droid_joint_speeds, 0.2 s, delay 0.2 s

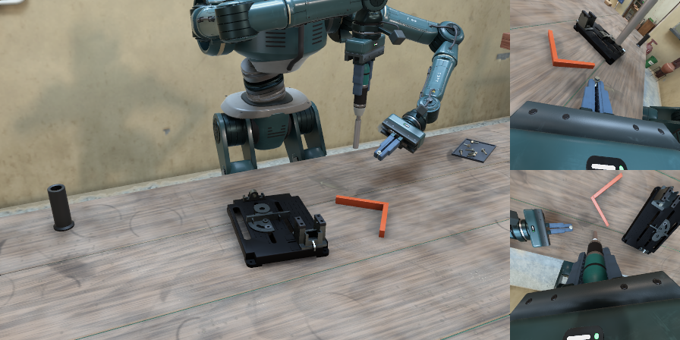R joints 100 9 -84 90 -80 97 53, 413 34 297, 0 0 -100, 50 -87 0, 30. L joints 54 67 -93 110 -23 22 -87, 393 130 96, 24 -88 -40, -88 -37 29, 4. Torso joints 393. Base. Camera 1364 -634 655, -82 34 -45, 38 92 0

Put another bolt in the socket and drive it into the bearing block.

[0.01, 0.00, 0.00, 0.01, -0.01, 0.00, 0.02, 1.00, -0.34, -0.44, 0.39, -0.19, -0.02, 0.03, -0.56, 1.00, 0.000, 0.000, 0.000, 0.00]
